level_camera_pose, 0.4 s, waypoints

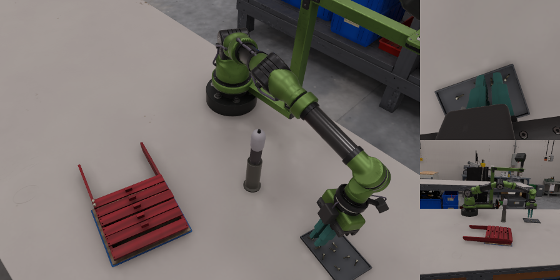R 251 855 491, -32 94 -10, -33 -1 94, 11. Camera 910, 0 73 68, 100 0 0
R563714373468594490467499594011

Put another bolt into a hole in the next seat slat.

R564723372468594489467500594011
